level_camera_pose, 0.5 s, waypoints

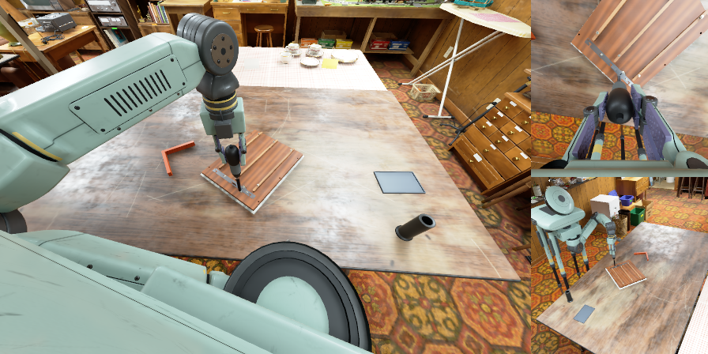R -86 343 324, 0 100 0, 99 0 12, 36. Base. Head 19 53. Camera 1295, 0 80 60, 100 0 0
R478586331500600500599500512036 B500500500 E500500

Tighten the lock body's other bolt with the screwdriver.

R478585331500600500599500512000
